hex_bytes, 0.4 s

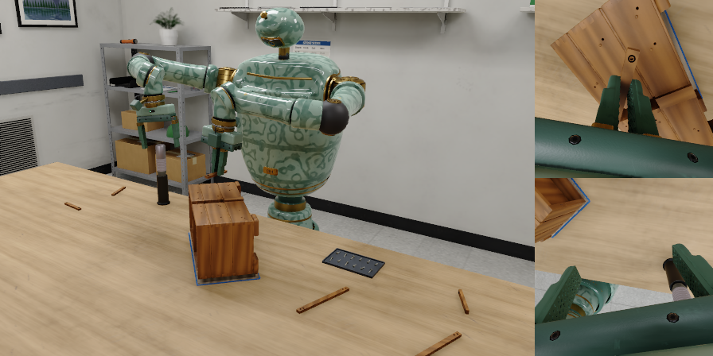R -331 360 1399, 11 99 -7, -97 12 20, 100. L -135 397 1253, -13 99 1, 84 12 -53, 10. Base. Camera 626, 1 32 95, 100 -2 0

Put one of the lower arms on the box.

7848DC7B47047A280218078B7FE8386EF8B483AFFF800800800
